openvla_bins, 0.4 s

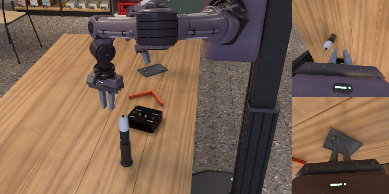R 10 -200 1885, 26 87 42, 43 -49 76, 14. L -131 29 1163, 2 84 54, -90 -21 38, 20. Base. Camera 896, -3 -84 -53

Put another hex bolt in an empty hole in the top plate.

128 128 128 131 134 133 33 128 128 128 128 128 128 45 128 128 128
